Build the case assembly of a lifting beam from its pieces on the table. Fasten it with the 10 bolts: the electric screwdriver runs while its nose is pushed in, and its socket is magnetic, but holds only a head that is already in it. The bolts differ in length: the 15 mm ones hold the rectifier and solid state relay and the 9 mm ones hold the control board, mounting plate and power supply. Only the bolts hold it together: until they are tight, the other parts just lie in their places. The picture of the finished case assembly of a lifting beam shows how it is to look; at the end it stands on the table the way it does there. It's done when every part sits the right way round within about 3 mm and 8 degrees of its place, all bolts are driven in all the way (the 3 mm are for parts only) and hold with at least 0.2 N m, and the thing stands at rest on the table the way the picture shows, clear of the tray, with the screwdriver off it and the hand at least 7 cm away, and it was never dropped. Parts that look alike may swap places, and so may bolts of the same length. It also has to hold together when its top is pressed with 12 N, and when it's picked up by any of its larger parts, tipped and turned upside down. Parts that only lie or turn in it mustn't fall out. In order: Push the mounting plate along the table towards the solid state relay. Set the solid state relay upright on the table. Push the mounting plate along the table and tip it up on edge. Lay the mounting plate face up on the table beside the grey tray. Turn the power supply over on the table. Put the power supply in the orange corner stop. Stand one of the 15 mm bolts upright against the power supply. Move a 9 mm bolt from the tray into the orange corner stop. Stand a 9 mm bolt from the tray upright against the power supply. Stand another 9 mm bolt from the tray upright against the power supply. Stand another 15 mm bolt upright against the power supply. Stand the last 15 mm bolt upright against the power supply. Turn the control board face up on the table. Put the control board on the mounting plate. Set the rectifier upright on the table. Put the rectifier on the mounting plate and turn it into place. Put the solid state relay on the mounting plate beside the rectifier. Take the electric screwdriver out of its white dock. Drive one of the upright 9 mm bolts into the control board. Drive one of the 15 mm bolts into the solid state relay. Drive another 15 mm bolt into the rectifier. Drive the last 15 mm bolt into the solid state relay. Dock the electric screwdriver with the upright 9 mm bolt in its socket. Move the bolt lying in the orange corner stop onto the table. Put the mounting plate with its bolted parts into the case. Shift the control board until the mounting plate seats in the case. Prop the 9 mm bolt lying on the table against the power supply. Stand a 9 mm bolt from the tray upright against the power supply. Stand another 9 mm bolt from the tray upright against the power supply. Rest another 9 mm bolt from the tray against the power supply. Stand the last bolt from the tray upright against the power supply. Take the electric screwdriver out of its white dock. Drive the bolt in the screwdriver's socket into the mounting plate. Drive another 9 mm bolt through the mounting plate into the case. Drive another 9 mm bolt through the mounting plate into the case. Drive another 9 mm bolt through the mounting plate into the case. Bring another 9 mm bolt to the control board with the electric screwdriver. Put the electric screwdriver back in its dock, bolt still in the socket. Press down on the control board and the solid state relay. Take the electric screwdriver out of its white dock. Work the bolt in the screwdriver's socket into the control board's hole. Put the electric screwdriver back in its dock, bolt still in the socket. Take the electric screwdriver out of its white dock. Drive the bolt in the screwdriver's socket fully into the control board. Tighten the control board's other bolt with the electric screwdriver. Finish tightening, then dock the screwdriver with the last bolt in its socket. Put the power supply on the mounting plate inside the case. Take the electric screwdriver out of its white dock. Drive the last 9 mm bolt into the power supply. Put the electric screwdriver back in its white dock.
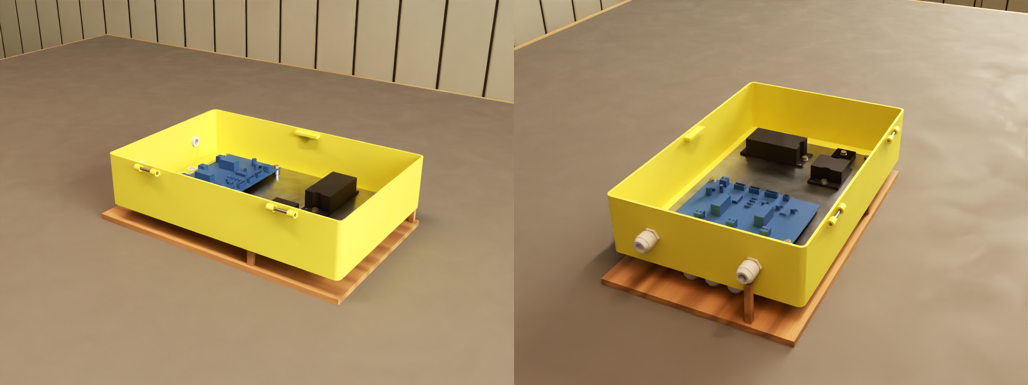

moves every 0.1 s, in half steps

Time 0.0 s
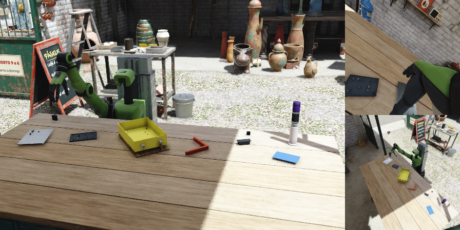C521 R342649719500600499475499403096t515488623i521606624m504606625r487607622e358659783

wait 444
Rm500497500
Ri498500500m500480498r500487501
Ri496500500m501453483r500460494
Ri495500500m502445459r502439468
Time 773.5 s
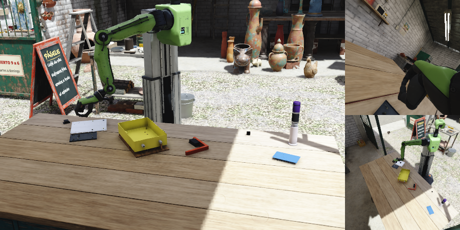C521 R370672697459587475425452456000t518541605i519554608m507545566r490542558e400576751

Rt500503498
hold
R501500497 B500500504
R512498488500498500500t501503499 B500500516
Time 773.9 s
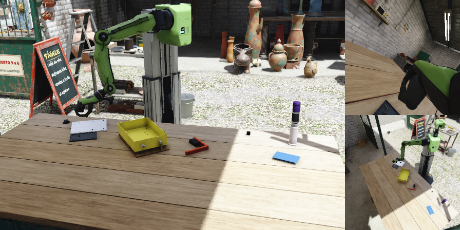C521 R370672697459587475425452455000t518541605i519554608m507545566r490542558e401576751

R531498472500494500500 B500500532
R553494453502490499500i501497498 B500500547
R566494447502488499500 B500500559
R566492453502488499500 B500500568
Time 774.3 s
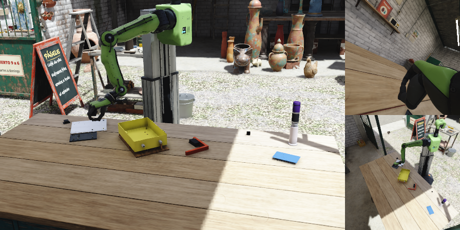C521 R397671676464588469434453442000t518541605i519554608m507545566r490542558e412577738

R555492467502490499500 B500500574
R541492479502492499500 B500500575
R524496491 B500500572
R506498499 B500500566
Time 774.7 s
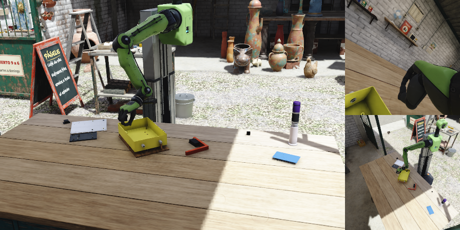C521 R441670655474589462451454426000t518541605i519554608m507545566r490542558e435578721

R484502508499502498500 B500500557
R461502512497506499500 B500500545
R443504516498510501500 B500500530
R425506520498512501500 B500500513
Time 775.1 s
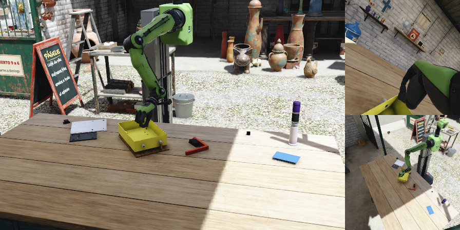C521 R459671650478588458459453422000t518541605i519554608m507545566r490542558e449577714

R417506521498512501500
R425504520498510501500
R451504514498508501500
R477502507
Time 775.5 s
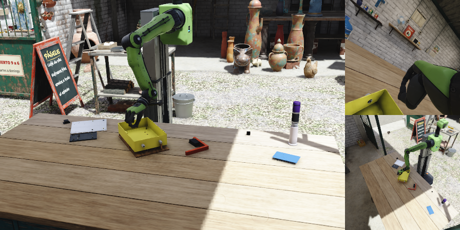C521 R445672654475587458454452426000t518541605i519554608m507545566r490542558e446576716

R493502503500502500500
hold
R500500500
hold
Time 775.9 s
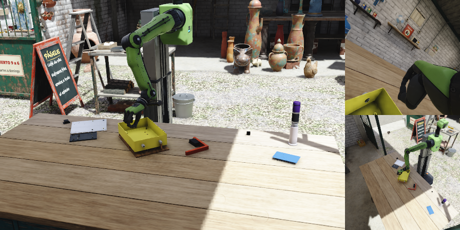C521 R443672654475587459453452426000t518541605i519554608m507545566r490542558e446576716

hold
hold
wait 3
R505498497495504498500
R514494496489510496500
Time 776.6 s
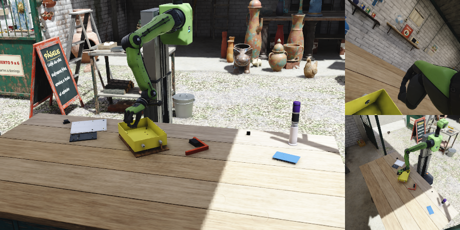C521 R444672654475587457451450428000t518541605i519554608m507545566r490542558e446576716

R527498496486516493500
R541502498485522492500
R561512507489528490500
R580520515493530490500
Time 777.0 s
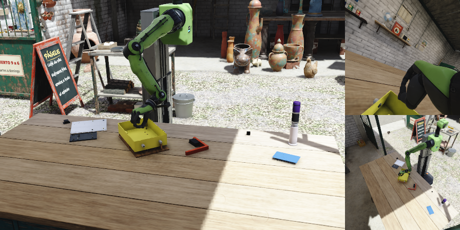C521 R454673654472584454437448442000t518541605i519554608m507545566r490542558e446587720

R595522524499528489500
R601518525506524488500
R602518529510520489500
R601518527512518488500
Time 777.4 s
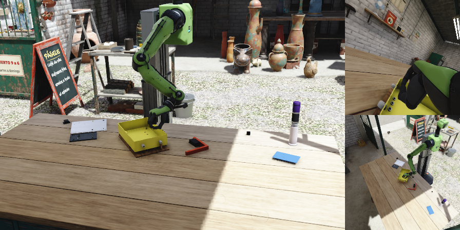C521 R475677660472589463424456452000t518541605i519554608m507545566r490542558e454604725

R601518527516514486500
R603518526517510485500
R602520525519508484500
R601524525519506484500
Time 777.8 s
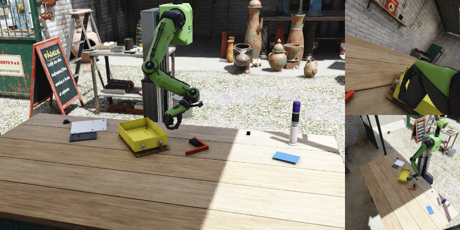C521 R496681666479595477417470454000t518541605i519554608m507545566r490542558e468616727

R599526526519504484500
R596528525518502483500
R591530523516500483500
R581534521516500483500
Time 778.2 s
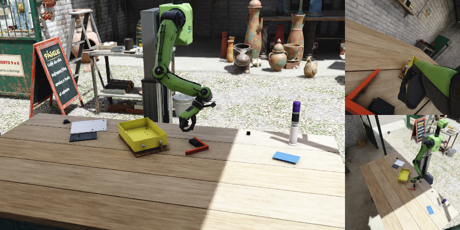C521 R514687671488599488414484452000t518541605i519554608m507545566r490542558e482623730

R568536517514500487500
R553538513512500488500
R536536510509500491500
R519532507506500493500
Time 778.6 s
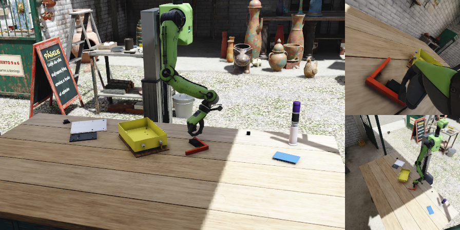C521 R526695675497600497413496451000t518541605i519554608m507545566r490542558e492626732

R508526503502500495500
R503522501
R500514500501500497500
Ri500497498
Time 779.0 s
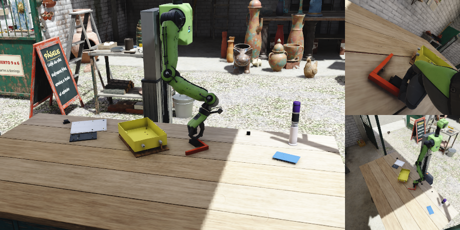C521 R526699675499600498413498451000t518541605i519554608m507545566r490542558e494627733

hold
hold
Rt501502499
hold
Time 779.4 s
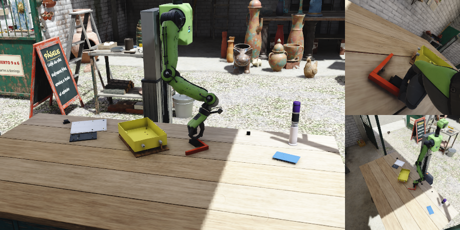C521 R526699675499600498413498451000t518541606i519554608m507545566r490542558e494627733

hold
Rt500502499
hold
hold
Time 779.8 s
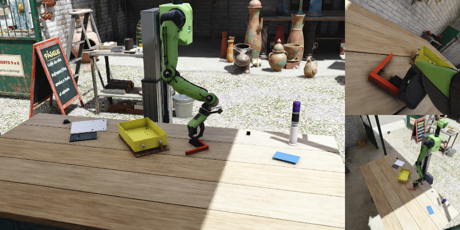C521 R526699675499600498413498451000t518541606i519553608m507545566r490542558e494627733

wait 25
R502500499
R503504501
R503506501
R501506502
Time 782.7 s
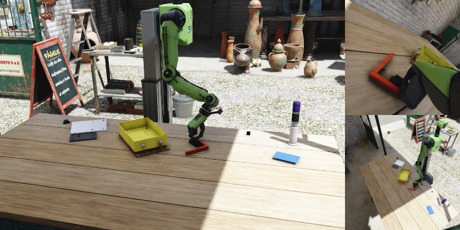C521 R527700675499600499413499451000t518541606i519553608m507545566r490542558e495627734

R500506500
R500506500500500500500
R500504500
R501502502500500500500
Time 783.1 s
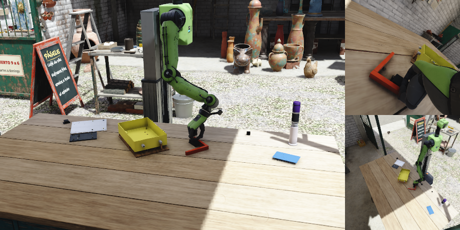C521 R527701675500600499413499451000t518541606i519553608m507545566r490542558e495627734

hold
hold
R500500500
hold
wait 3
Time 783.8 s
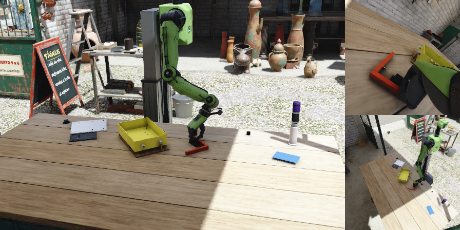C521 R527701675500600499413499451000t518541606i519553608m507545566r490542558e495627734

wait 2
Rt500501499i500498499
Rt500501500i500499500
Rt500499500i500501500
Rt500498500i500502500
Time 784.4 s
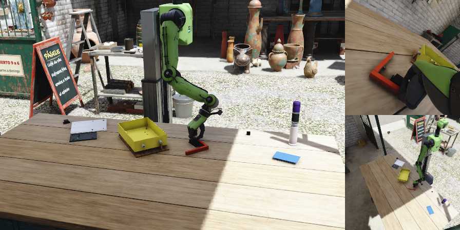C521 R527701675500600499413499451000t518541606i519553608m507545566r490542558e495627734

hold
Rt500499500m500500501r500500501
Ri500501500m500499503r500499503
Rr500499503
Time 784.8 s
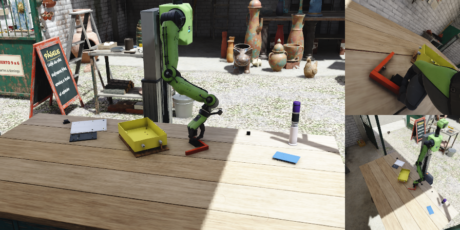C521 R527701675500600499413499451000t518539606i519555608m507544567r490541560e495627734

Rt500498500i500502500m500500502
Rm500500501
hold
Rm500500502r500500501
hold
Rr500500501
hold
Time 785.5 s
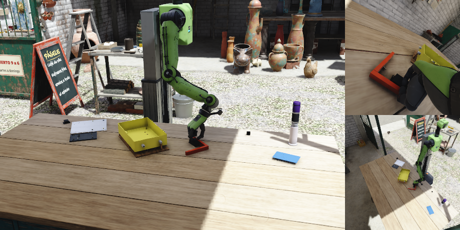C521 R527701675500600499413499451000t518537606i519557608m507544571r490541562e495627734

hold
R500498500
R500494500
R499490503m500500501r500500501
R497486508499500503500i499501500m500500502r500500502
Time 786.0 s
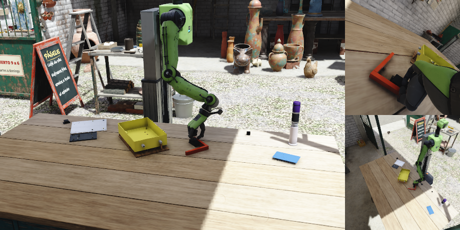C521 R527700675500600499413499451000t518537606i519557608m507544571r490541563e495627734

R493486519t499499500m500500502r500500503
R490490529498500501500t500499501m500500502
R489494534498500501500
R494496520
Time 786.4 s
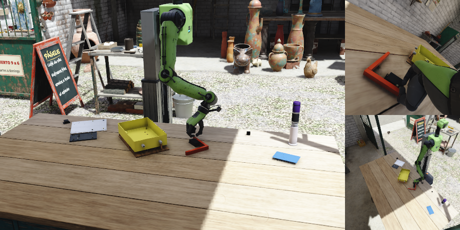C521 R525698680498600497413497451000t518536606i518558608m507544574r490541566e490628736

hold
R500502500
hold
hold
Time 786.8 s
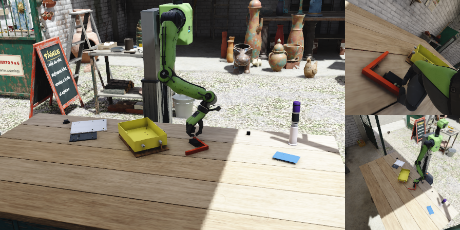C521 R524698681498600497413497451000t518536607i518558608m507544574r490541566e489628736

hold
hold
hold
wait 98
R503494501
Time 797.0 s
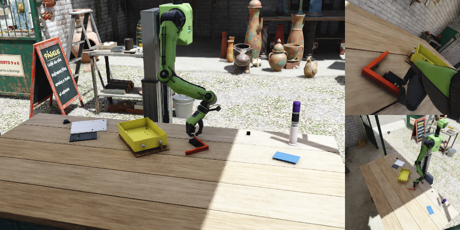C521 R524698681498600497413497451000t518536607i518558608m507544574r490541566e489628736

R507488501
R521486501501500497500
R539488504502498495500
R560486505504496489500
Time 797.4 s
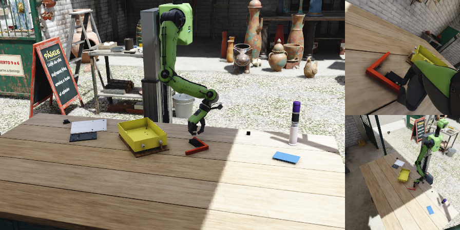C521 R529695681500600498413499451000t518536607i518558608m507544574r490541566e491628736

R575482504505494487500t500498500i500502500
R585478497503492483500
R592478490501490479500
R594480473496488478500
